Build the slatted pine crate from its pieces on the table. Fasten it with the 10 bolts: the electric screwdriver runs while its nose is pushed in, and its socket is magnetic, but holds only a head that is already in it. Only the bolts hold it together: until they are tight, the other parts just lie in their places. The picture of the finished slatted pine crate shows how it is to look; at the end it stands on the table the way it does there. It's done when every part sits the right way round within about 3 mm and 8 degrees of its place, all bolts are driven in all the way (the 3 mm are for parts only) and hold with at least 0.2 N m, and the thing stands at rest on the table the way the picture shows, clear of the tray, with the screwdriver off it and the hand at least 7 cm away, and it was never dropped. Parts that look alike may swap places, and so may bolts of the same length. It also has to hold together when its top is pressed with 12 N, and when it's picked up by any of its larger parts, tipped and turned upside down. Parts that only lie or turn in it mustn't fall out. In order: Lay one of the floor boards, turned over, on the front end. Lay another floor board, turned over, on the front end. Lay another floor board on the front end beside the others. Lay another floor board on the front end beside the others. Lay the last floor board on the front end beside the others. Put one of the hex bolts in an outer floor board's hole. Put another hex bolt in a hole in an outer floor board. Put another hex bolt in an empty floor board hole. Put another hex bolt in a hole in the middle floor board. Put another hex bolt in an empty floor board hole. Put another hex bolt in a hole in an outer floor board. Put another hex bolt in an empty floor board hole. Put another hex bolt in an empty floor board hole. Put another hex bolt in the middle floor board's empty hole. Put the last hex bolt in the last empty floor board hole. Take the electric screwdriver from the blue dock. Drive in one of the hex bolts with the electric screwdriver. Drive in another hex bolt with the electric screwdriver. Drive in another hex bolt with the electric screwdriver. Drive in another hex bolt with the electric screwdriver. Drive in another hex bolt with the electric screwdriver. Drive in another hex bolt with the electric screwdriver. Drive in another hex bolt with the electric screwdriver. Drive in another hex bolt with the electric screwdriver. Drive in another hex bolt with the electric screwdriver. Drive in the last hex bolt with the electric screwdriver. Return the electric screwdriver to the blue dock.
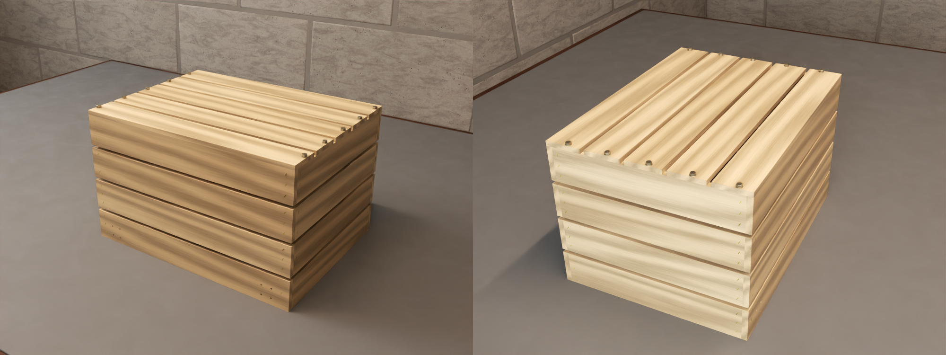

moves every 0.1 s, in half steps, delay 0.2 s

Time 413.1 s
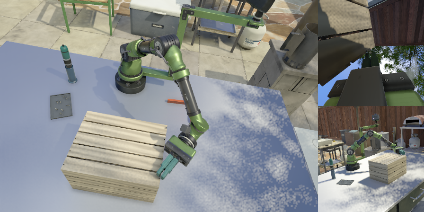C551 R518658308438510422579500438006e519609408

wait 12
R500500500500500500514
R500500500500500500505
hold
hold
hold
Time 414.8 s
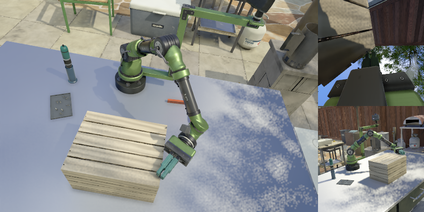C551 R518659308439510422579500438006e519609408

hold
hold
hold
hold
hold
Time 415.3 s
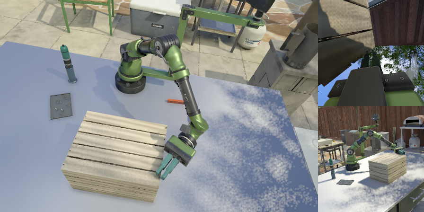C551 R518659308439510422579500438011e519609408

hold
hold
hold
hold
hold
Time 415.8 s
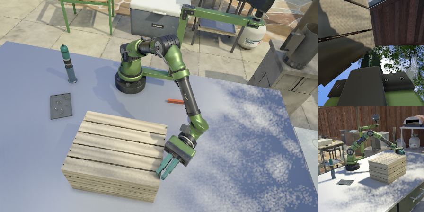C551 R518659308439510422579500438011e519609408

hold
hold
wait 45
R500496500
R498490499
R491484501501502498500
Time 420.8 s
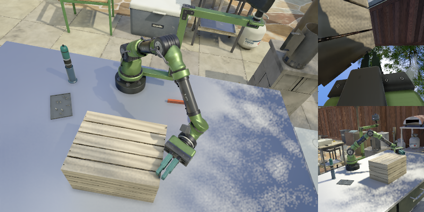C551 R518659308439510422579500438011e519609408

R478480502504504495500
R460476504505508491500
R442474506507514488500
R426480511509518482500
R411484516510520478500
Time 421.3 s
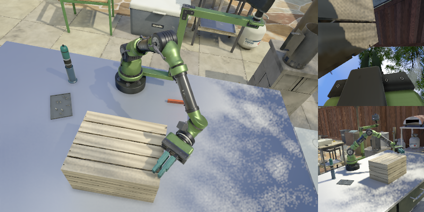C551 R513654309437514424577498436011e516605410

R401484520509522476500
R397486525509524476500
R397488530509526476500
R400488533507526475500
R401488538506526472500
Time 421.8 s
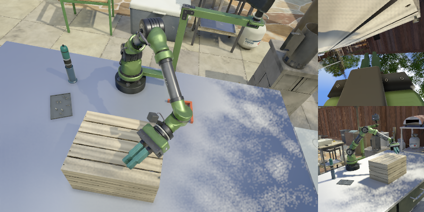C551 R489649313428533439562490422011e503597413

R401488542506526472500
R404488545505526474500
R405490548505528474500
R408496553505528474500
R411502556503528474500
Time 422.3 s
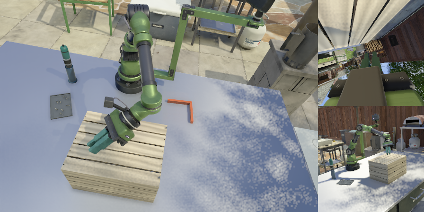C551 R462646324427554459538483409011e491590420

R416512560501528475500
R421522562501528475500
R427532564502530473500
R428538567499530474500
R432542568499530474500
